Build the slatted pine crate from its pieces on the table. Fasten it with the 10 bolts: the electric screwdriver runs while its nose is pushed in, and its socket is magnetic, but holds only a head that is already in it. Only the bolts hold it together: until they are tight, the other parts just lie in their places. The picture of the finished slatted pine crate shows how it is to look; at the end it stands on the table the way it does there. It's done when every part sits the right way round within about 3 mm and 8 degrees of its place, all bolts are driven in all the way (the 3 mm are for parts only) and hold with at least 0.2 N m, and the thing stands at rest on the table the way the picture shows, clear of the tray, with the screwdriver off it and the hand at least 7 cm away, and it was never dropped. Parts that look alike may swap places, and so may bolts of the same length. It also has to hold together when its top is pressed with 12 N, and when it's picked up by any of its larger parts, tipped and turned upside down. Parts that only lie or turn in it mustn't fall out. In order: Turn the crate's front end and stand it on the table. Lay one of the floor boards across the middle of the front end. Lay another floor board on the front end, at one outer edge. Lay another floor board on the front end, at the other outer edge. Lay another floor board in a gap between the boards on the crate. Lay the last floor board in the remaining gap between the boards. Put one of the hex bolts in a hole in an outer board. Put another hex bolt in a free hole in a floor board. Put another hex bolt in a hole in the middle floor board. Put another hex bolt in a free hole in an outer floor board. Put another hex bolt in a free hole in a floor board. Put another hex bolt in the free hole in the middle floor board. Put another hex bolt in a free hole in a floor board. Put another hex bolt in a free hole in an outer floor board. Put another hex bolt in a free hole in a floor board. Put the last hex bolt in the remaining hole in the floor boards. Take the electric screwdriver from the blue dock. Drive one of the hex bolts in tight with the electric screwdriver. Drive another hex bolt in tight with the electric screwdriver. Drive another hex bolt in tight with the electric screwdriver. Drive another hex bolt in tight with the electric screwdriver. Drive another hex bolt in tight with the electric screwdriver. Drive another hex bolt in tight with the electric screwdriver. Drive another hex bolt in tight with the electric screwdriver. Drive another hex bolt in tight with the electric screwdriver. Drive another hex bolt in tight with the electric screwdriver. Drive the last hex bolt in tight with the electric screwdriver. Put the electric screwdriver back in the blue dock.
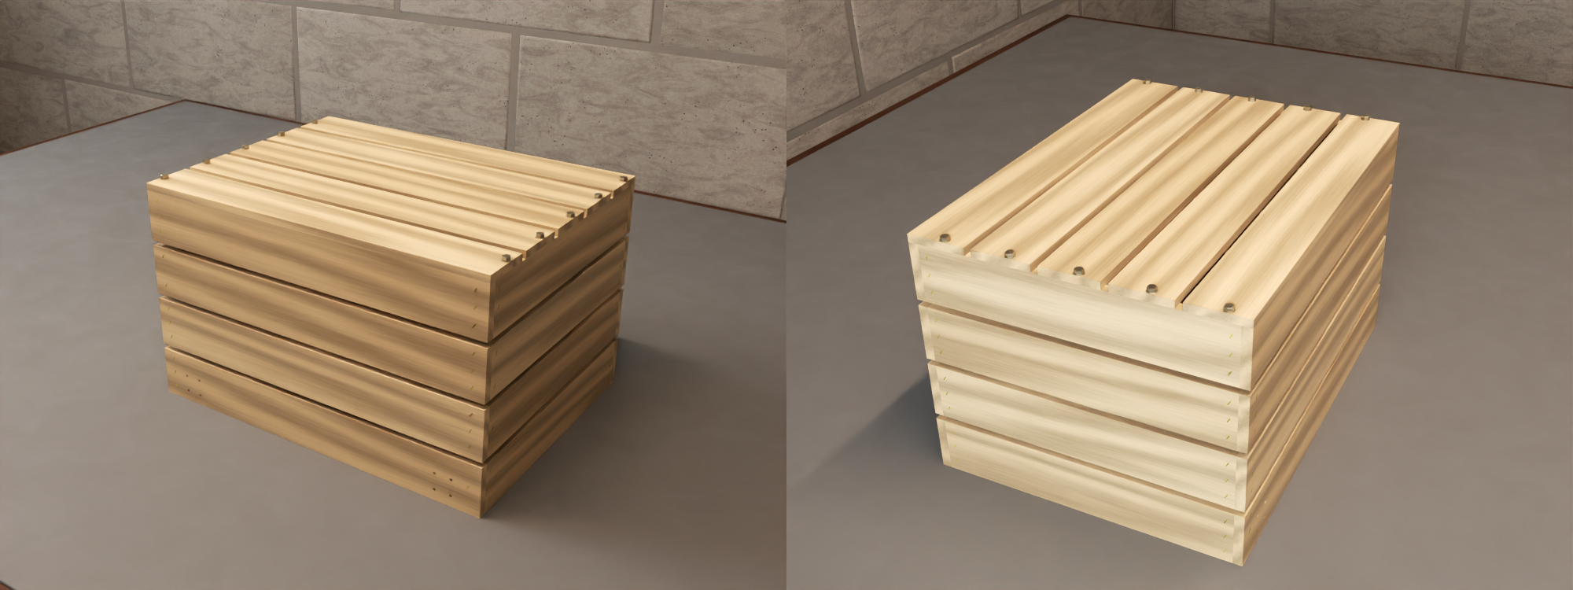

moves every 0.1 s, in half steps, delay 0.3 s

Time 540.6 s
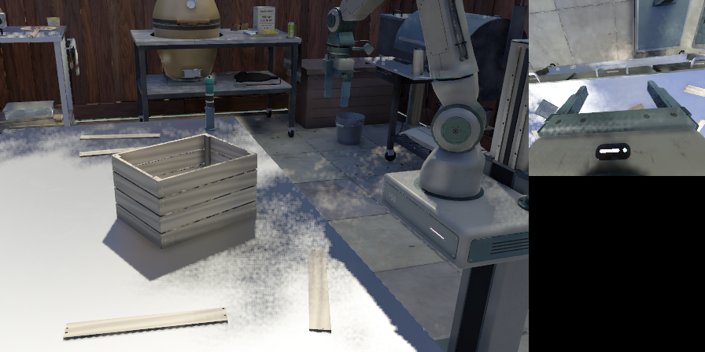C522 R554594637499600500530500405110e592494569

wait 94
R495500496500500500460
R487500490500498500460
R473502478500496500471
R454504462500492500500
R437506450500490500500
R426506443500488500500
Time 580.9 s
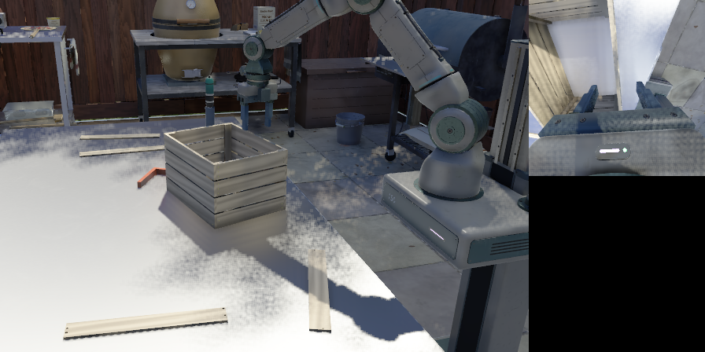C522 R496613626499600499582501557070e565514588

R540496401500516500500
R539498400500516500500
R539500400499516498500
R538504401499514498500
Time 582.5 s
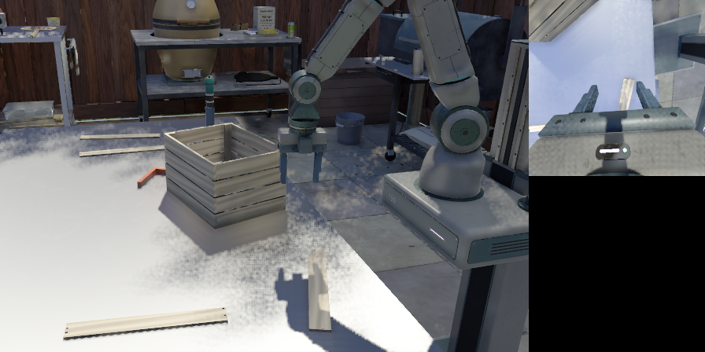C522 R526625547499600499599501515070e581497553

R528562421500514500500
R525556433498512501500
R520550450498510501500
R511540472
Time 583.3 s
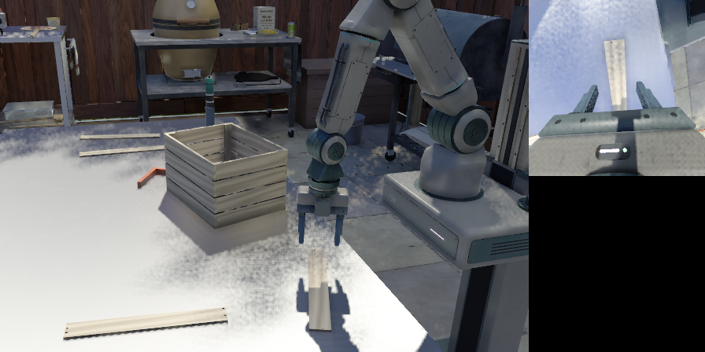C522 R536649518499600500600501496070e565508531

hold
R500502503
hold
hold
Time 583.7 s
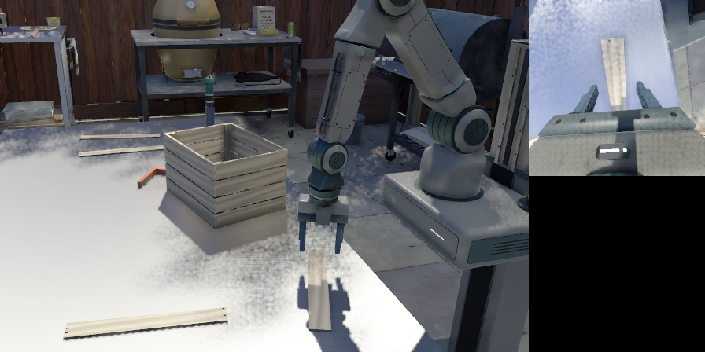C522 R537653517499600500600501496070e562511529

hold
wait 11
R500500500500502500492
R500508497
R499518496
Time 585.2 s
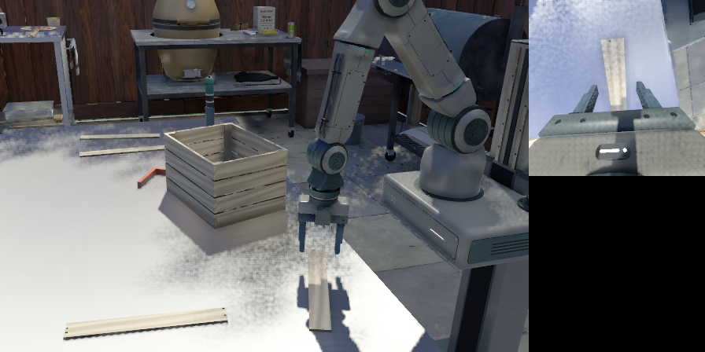C522 R536653517499600500600501496070e562511530

R499532496500500497500
R498542497
R499540498
R502532499
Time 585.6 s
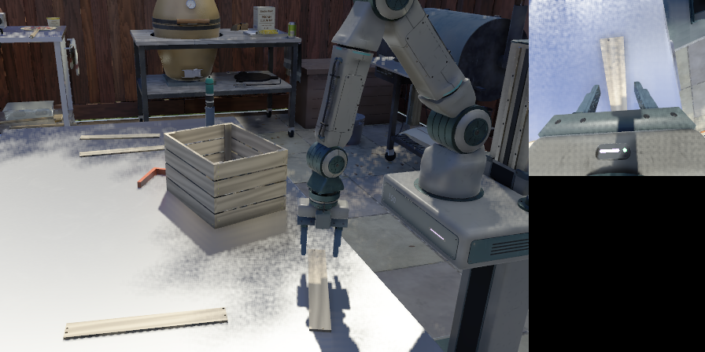C522 R536656517499600500600501495062e560512528

R502520499
R499514498
hold
R500504500
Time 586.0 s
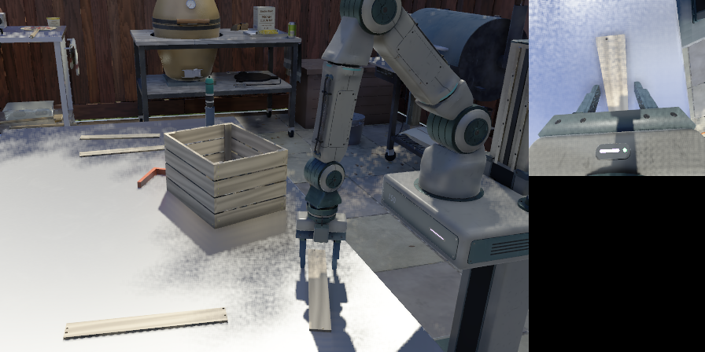C522 R536664517500600500600500495062e554519525

hold
R500502500500500500460
R500502500500500500460
R500504500500500500460
R500504500500500500490
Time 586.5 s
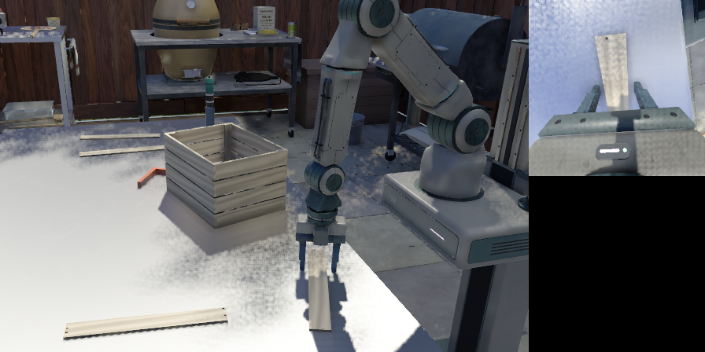C522 R536665516500600500600500495062e553520524

R500504500500500500490
R500504500500500500490
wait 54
R500500500
R500488500
R498470501
R494444499497502502500
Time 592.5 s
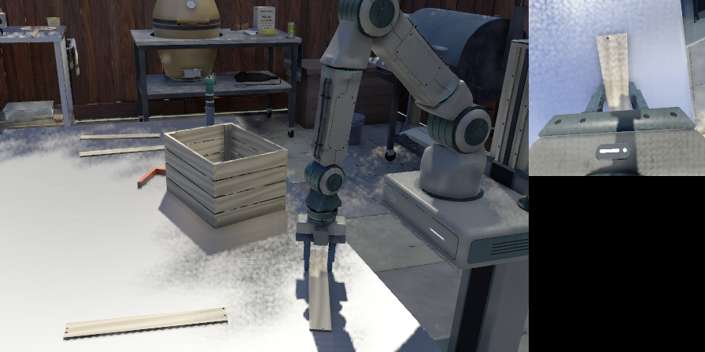C522 R536665516500600500600500495042e553520524

R479428499494504509500
R455420497492506519500
R432424494486508528500
R414432493481512537500
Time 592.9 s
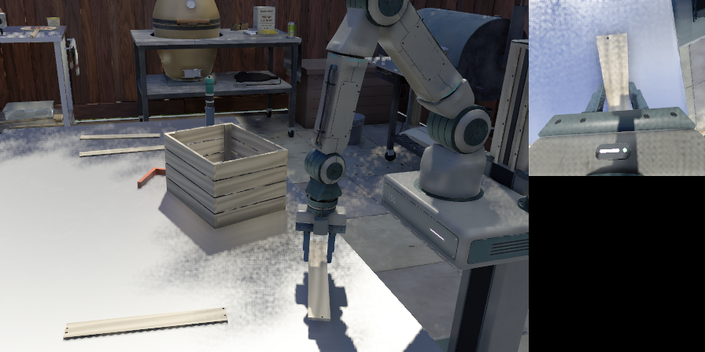C522 R535657516498600499600502494042e557515527

R406438496479514541500
R406434499480514543500
R408428502481512545500
R415422507481512545500e519482528
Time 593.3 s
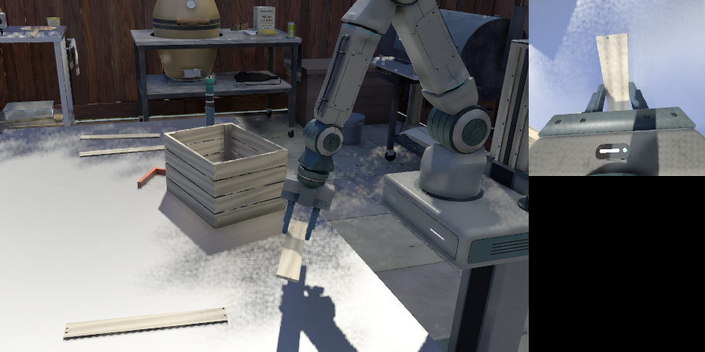C522 R520641515475596489596523485042e568505535

R420418513480512543500
R423414518482512542500
R428408517483510541500
R436406519484510542500
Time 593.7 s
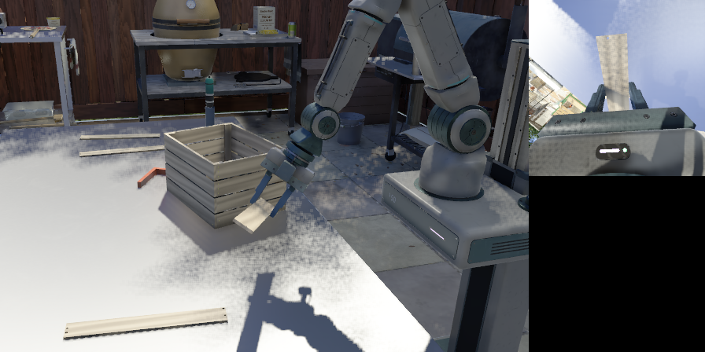C522 R500625517444581482582550472042e574501541

R444402522484510542500
R452400526483510541500
R459396529485510539500
R467396533486508541500
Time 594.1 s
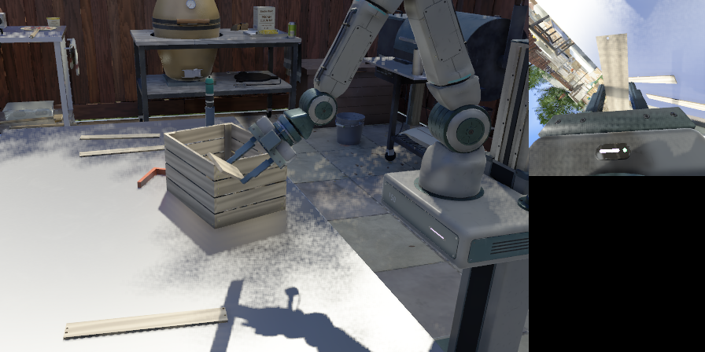C522 R486605522421558479561568459042e578498546

R475394537489508541500
R482394539488508540500
R488394537488508540500
R495394536489508541500
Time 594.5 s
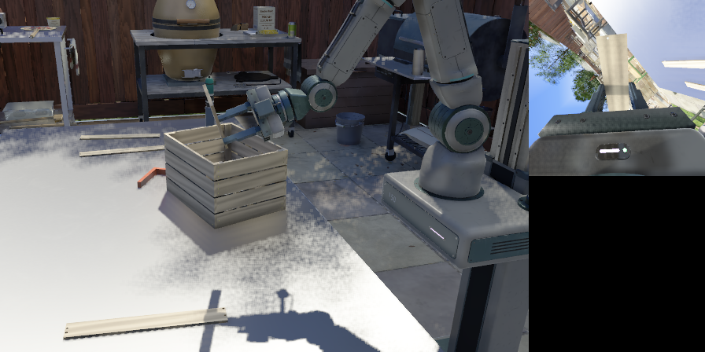C522 R478585528408533480539577450042e584495549

R501394537489506541500
R506392538490506540500
R513392540490506540500
R522392539492506542500
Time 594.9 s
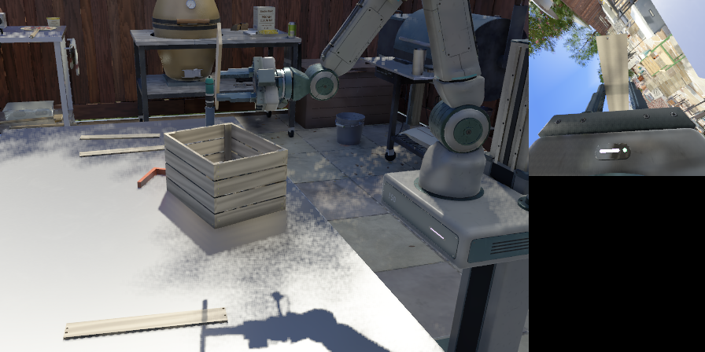C522 R476559537401499485508580441042e590493550

R529396538493506540500
R535398539493506540500
R539402538493504540500
R543402537493504540500
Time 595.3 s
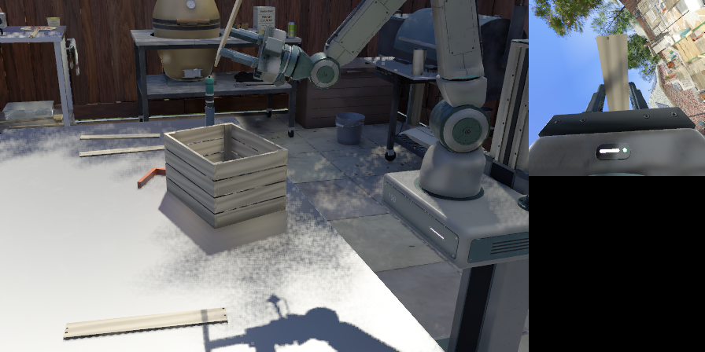C522 R480536545406469490482575437042e596492552

R544410534493504538500
R542424528494504532500
R533444523497504525500
R523460517499502518500
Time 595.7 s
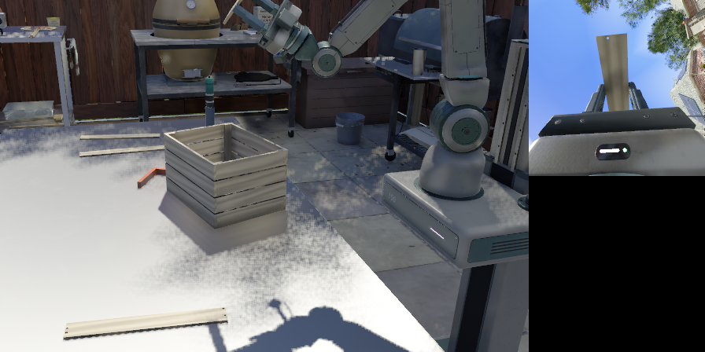C522 R489515553419442495459564435042e602491553

R515474513498500511500
R509484508498500507500
R504490505499502506500
R501494502
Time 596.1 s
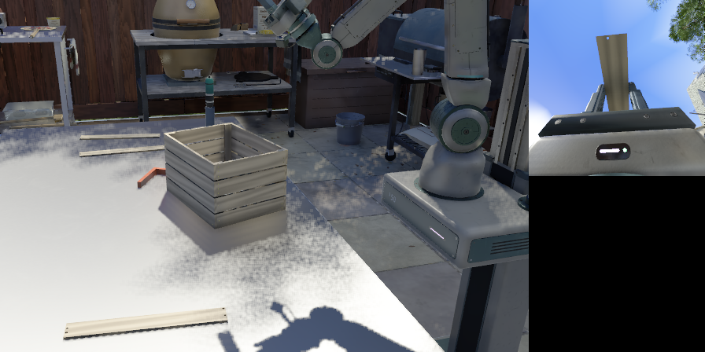C522 R495503558429429497447555435042e605490553

hold
hold
hold
hold
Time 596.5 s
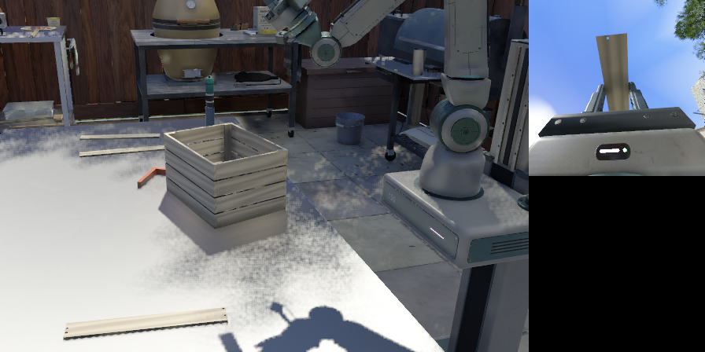C522 R496502559432427498445553435042e606490553

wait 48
R494504502498498497500
R485510507495498494500
R467522513493498485500
R446536521488496474500
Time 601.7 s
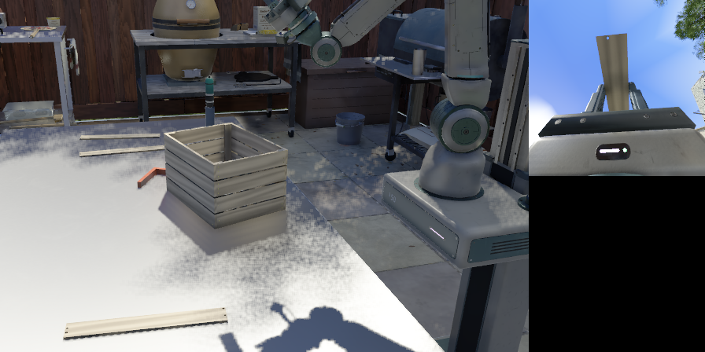C522 R496501559432427498445553435042e606490553

R429552526482496466500
R417564530478496461500
R414572533476496458500
R417578536473496455500
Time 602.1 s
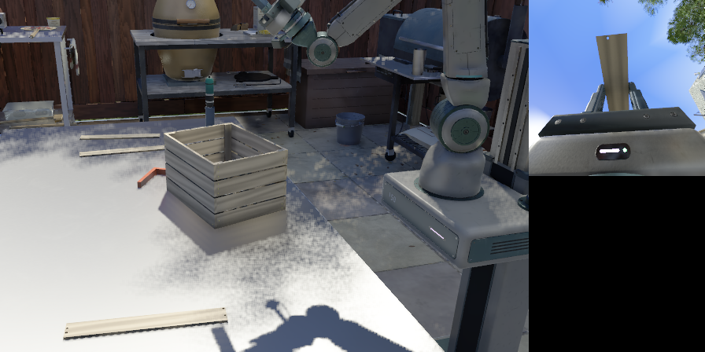C522 R491505561426433500451554432042e603491553

R425582537470498455500
R432588537469500453500
R441594538468502454500
R449596542466506453500
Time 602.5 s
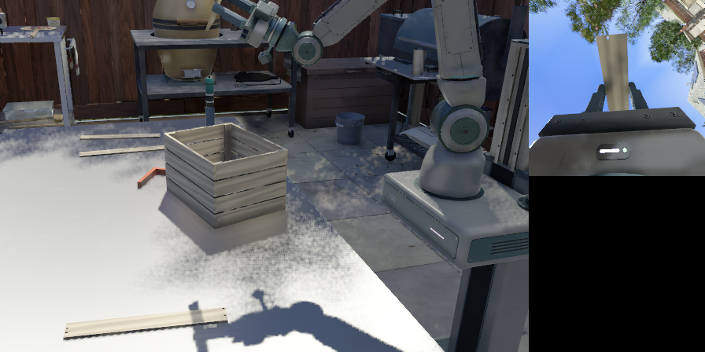C522 R472521569409460507471552420042e595492554

R458598544465508454500
R470598540463510455500
R481598537463514455500
R487598535463516455500
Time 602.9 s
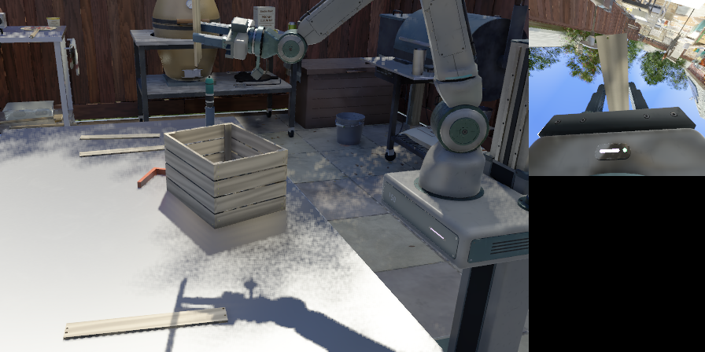C522 R459541577401494514485537408042e588494556

R494596535464518457500
R503594533466518458500
R513588530466520458500
R520584530468524459500
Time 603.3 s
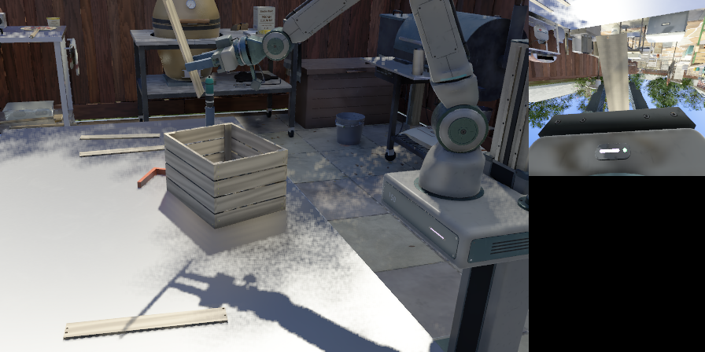C522 R454562585407531519485515402042e581497558

R525578526468526459500
R533574523468526459500
R540568520471528459500
R544562514473530458500
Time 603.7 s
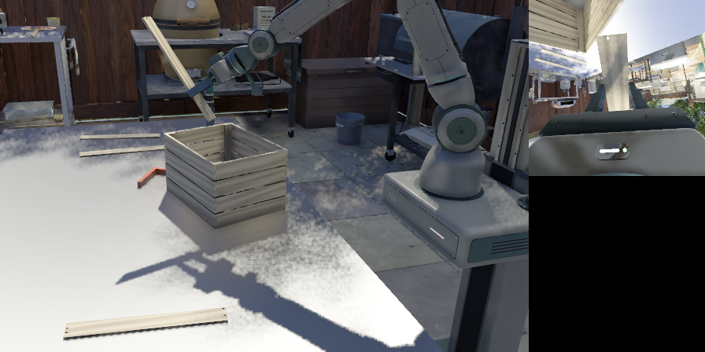C522 R456582592424562520471495404042e574500561

R548554511476530458500
R553550510476530458500
R556542510477532460500
R554534509480532460500
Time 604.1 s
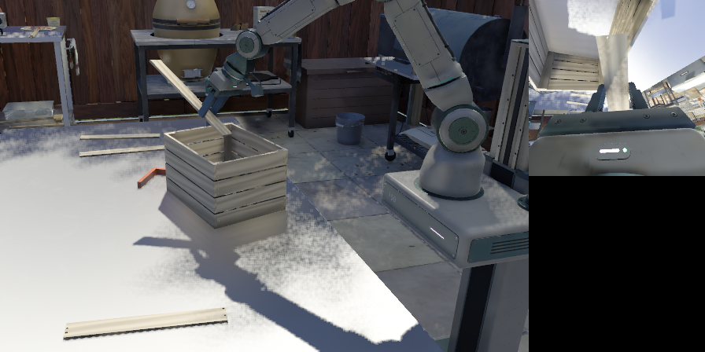C522 R464597596451586515449486415042e566505560

R548528504483526465500
R540526502485522471500
R530526503491516479500
R518526501495510486500
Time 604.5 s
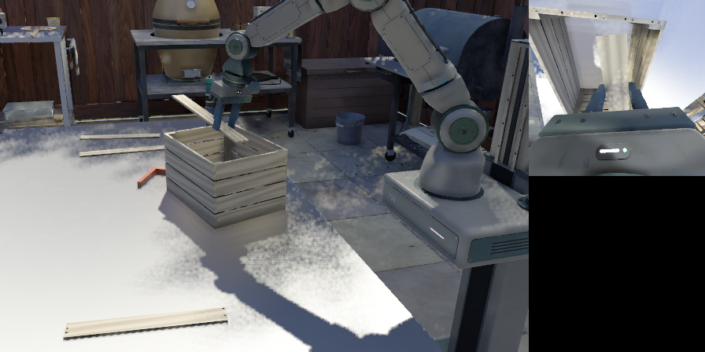C522 R475606597481598506427491432042e559510561

R509524498
R504518499
R503510500500500500500
R501506502
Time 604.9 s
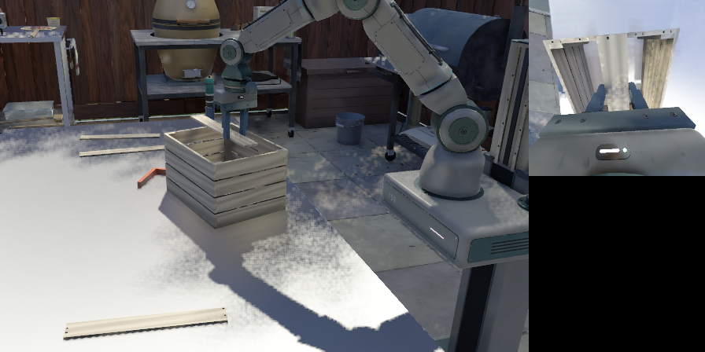C522 R482612597498600499419498442042e554514563

hold
hold
hold
hold
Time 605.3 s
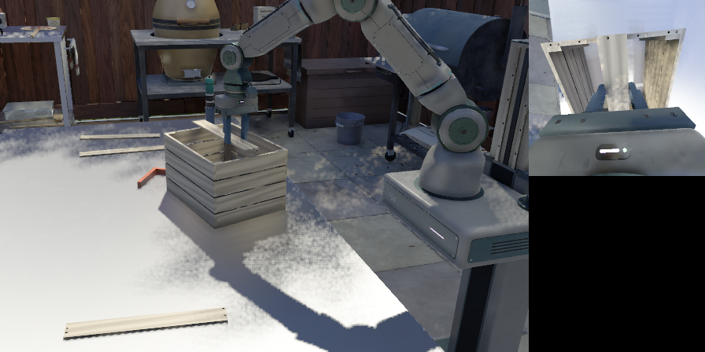C522 R483615597499600499418499442042e553515563

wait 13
R500502500
R500508500
R500514500
R500514500
R500512500
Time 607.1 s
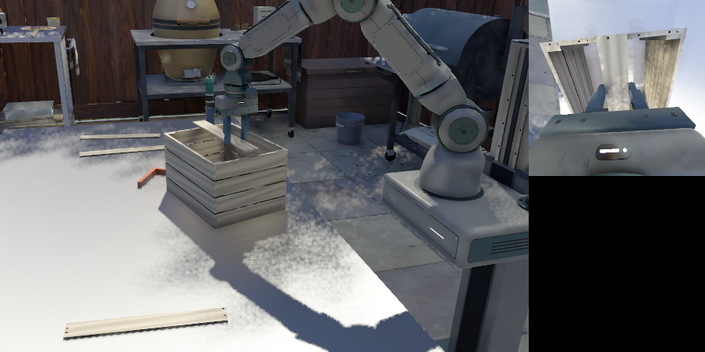C522 R482615597499600499418498442042e553515563

R500508500
R498506501
hold
hold
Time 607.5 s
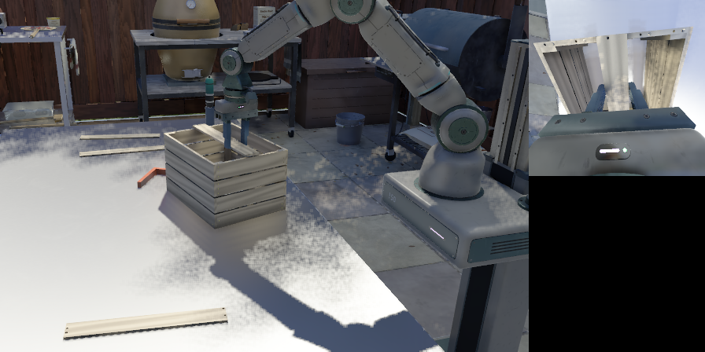C522 R483618597499600499418499442042e552516563

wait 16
R500502500500500500514
R500502500500500500510
hold
hold
R500498500
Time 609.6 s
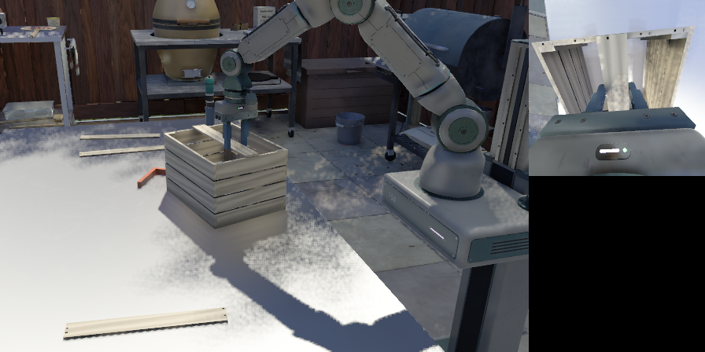C522 R482619598499600499418498442043e552516564

R500490500
R500478500500502500540
R498466504500512500540
R495456506500526497540
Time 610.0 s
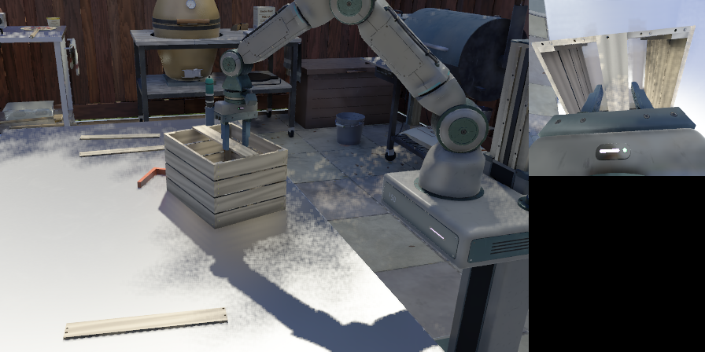C522 R482619598499600499418499442052e552517564

R488452511500542497526
R485454514500552500500
R484462515500556500500
R484470515500558500500
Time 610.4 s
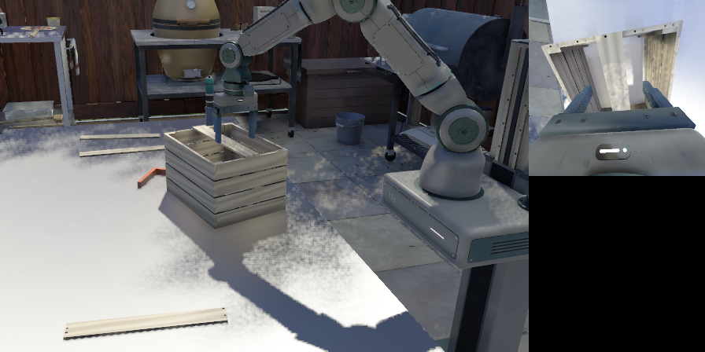C522 R482612598500600499413499450093e553515563

R485480517502558499500
R486488518500558500500
R486496518500558500500
R486502518500558500500
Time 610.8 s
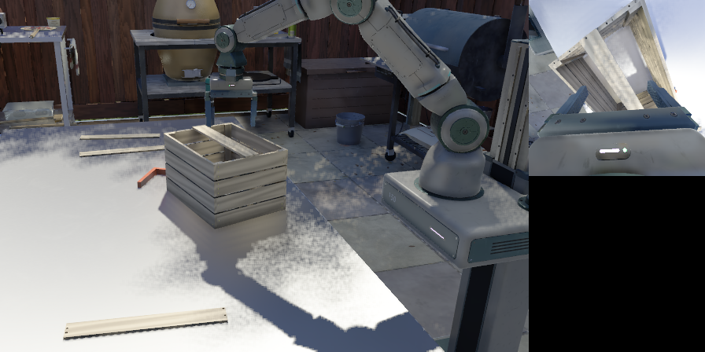C522 R479604601500600499401500489110e551516561

R487508520500556500500
R489514518500554500500
R492520516500548500500
R493522513501540502500
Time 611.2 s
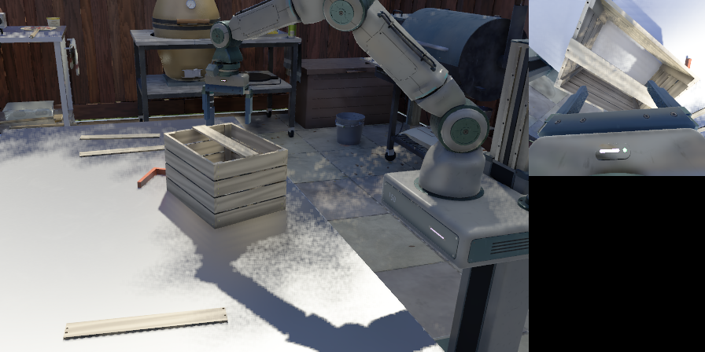C522 R476602605500600499405500532110e548520561

R494520512501532502500
R497518510500526500500
R496516508500520500500
R498514507500516500500
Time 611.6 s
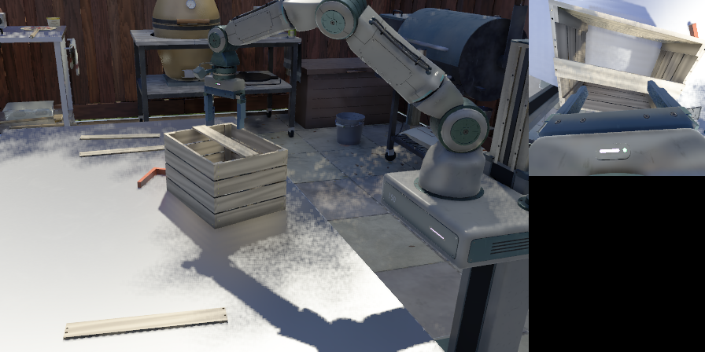C522 R474606609499600499423500564110e544524561

R498510504500512500500
R498508504500510500500
R500508503501508502500
R500506503501506502500
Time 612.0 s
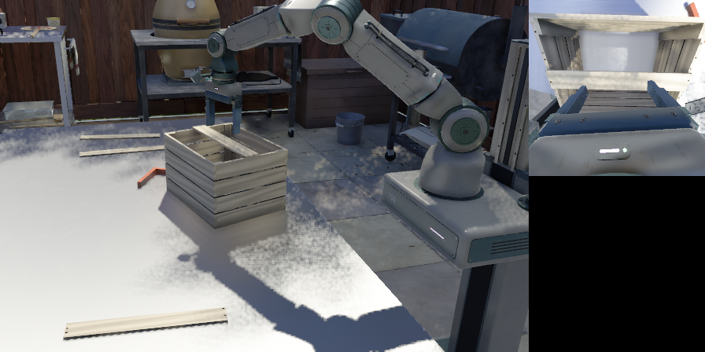C522 R473610611499600499435501576110e542527562

R501504502500506500500
R501504502
R498502501500502500500
R500500500500502500500
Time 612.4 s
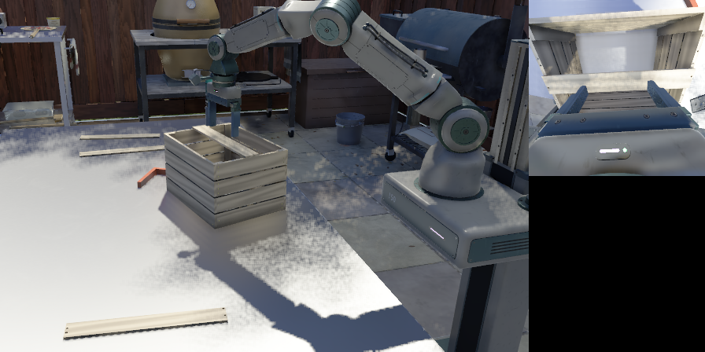C522 R473611611499600499440500580110e541528562

R500500500
hold
hold
hold
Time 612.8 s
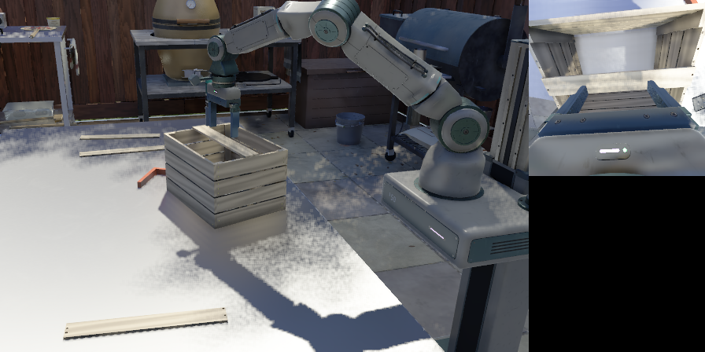C522 R473612612499600499442500581110e541528562

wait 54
R500498500
R500488500
R500478497500498500460
R503468488500496500500
R505466474500490500500
R508480448500478500500
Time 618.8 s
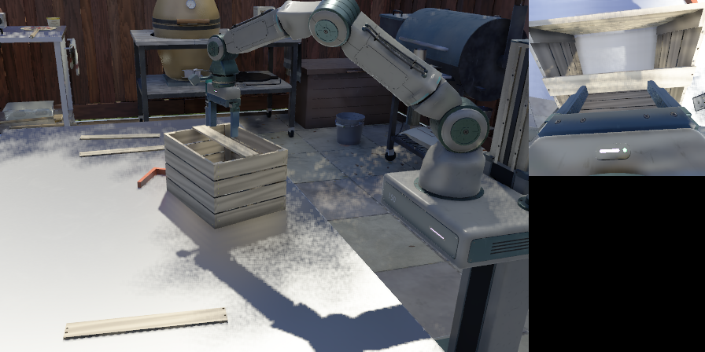C522 R473611612499600499442501581110e541528562

R509496426500468500500
R512504407500462500500e524472449
R515506401500460500500
R516506399500458500500
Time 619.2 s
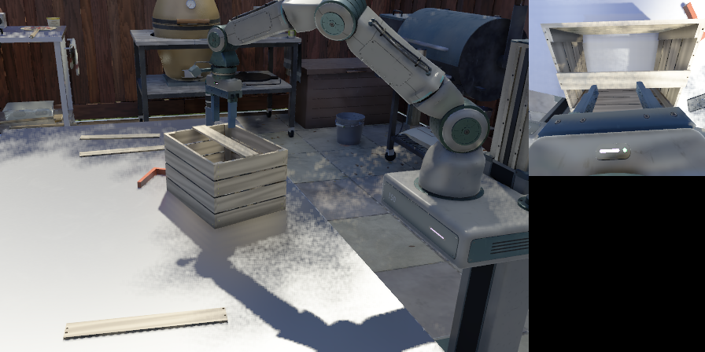C522 R473605606499600499435500576070e544523558

R516508399500456500500
R515510398500456500500
R514508396500456500500
R514504396499456498500
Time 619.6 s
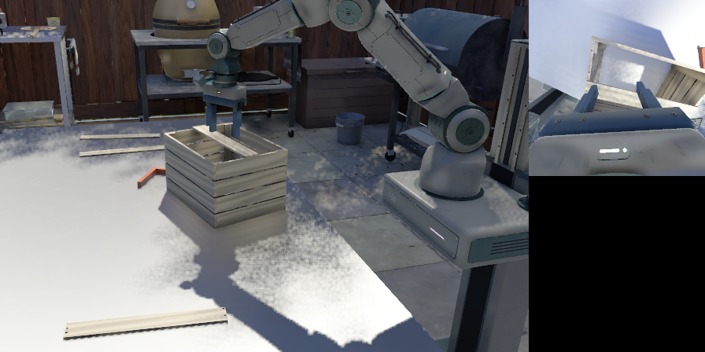C522 R476606585499600499415500553070e550517548

R517504397499458498500
R516506395500458500500
R517510394500456500500
R517512397500456500500
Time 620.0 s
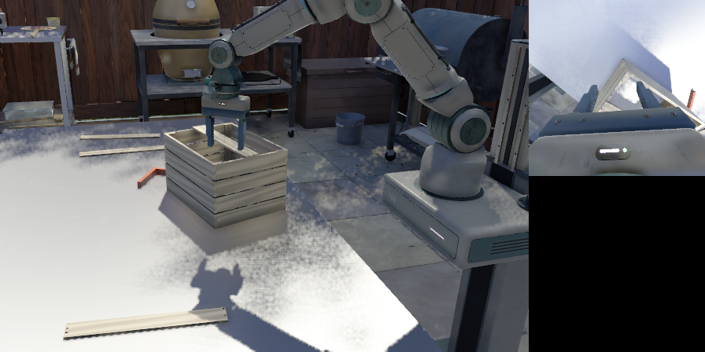C522 R479608563500600499403500523070e556513540

R516516399500456500500
R514518399500456500500
R514520399500456500500
R515520401499458498500
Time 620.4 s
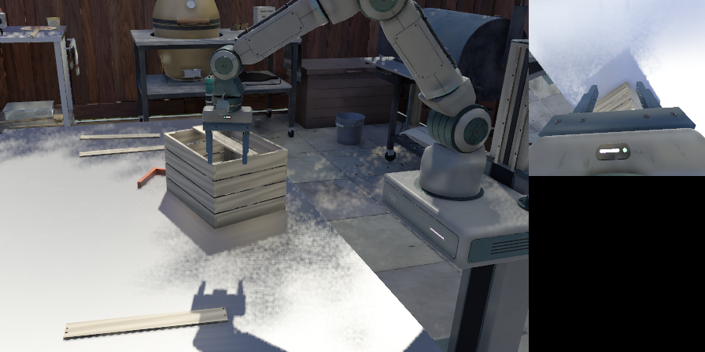C522 R482610540500600499400500491070e560511533

R516522402499458498500
R516526402500456500500
R518530401498456501500
R518530401498456501500
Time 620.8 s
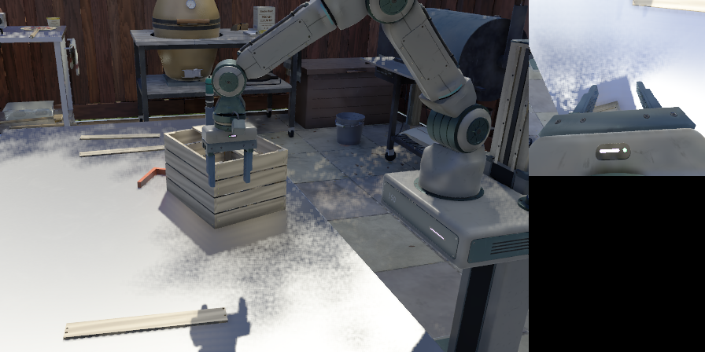C522 R485614518500600499409500459070e561512526

R516532402500456500500
R516536402500456500500
R514540406500458500500
R514540406500458500500
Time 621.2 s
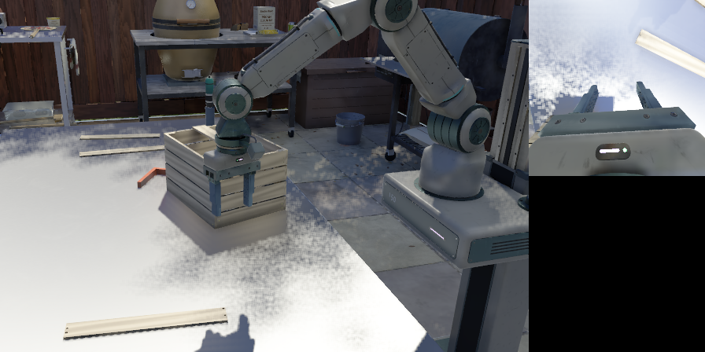C522 R488620497500600499427499432070e560516519

R514538406498456501500
R514538403498456501500
R514538406500458500500
R514538403499458498500
